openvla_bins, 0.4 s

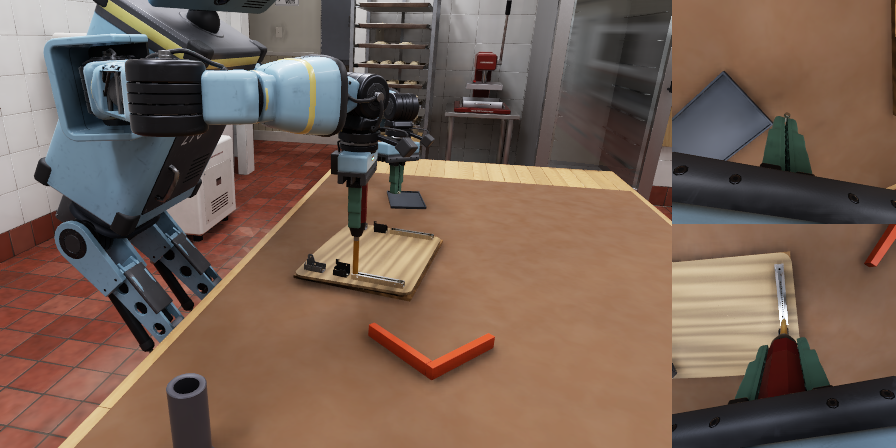R 37 -12 879, -2 94 34, -23 33 -91, 30. L 156 -92 1308, -3 97 26, -79 13 -59, 2. Base. Camera 426, 2 -94 -35

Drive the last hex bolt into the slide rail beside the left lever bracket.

128 129 128 128 128 128 1 97 148 63 85 165 125 0 128 128 128
